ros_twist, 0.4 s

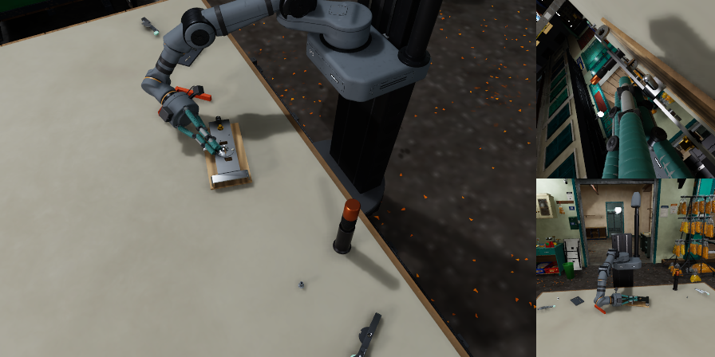R 533 70 53, -26 95 -19, 4 -19 -98, 9. Base. Camera 743 882 1025, -25 -53 -81, -90 45 -2

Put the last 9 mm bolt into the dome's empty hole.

twist: {linear: {x: -0.001, y: -0.005, z: -0.001}, angular: {x: 0.17, y: 0.04, z: -0.01}}
gripper: {position: 0.000}
cmd_vel: {linear: {x: 0.000, y: 0.000}, angular: {z: 0.000}}
